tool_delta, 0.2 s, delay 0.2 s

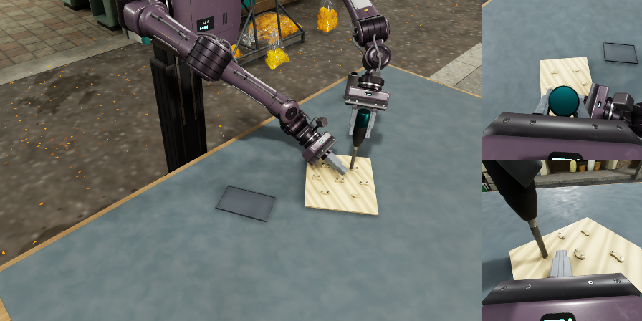R 302 750 863, 69 47 -55, -62 0 -78, 0. L 330 620 873, -19 82 -54, -94 0 35, 35. Base. Camera 772, 0 64 77, 100 1 0

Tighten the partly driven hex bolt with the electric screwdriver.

R491501503500497499500 L507499491499500500465 B500500500
